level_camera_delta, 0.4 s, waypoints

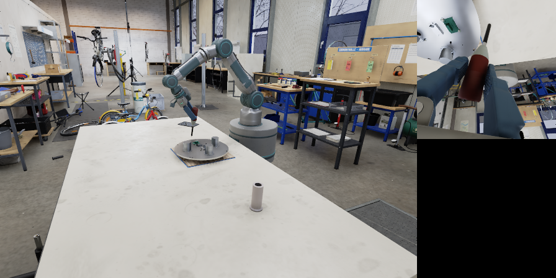R -83 341 1411, 53 82 22, -4 -24 97, 37. Base. Camera 530, 0 33 94, 100 -1 0

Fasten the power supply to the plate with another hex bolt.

R511479408479492487491 B500500500
